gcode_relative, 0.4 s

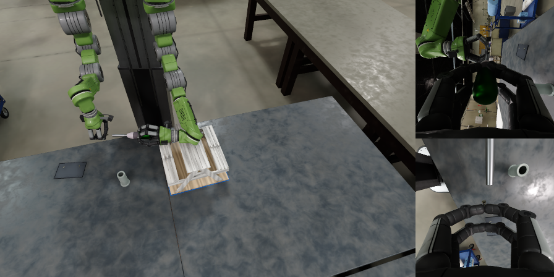R 464 -94 996, 0 0 -100, 100 0 0, 0, tips 18 -6 130, 18 6 130, -18 5 129, -18 -5 129. L 474 89 1009, 3 -100 5, 0 -5 -100, 7, tips 22 10 142, 18 -13 143, -18 -7 141, -18 12 143. Base. Camera 1208 404 1909, -62 1 -78, 0 100 0

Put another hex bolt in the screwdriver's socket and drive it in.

T1 G91 G1 X-0.8 Y-1.1 Z0.6
T2 G91 G1 X-0.6 Y-6.1 Z-0.1 A0.0 B0.0 C0.0 S0.0
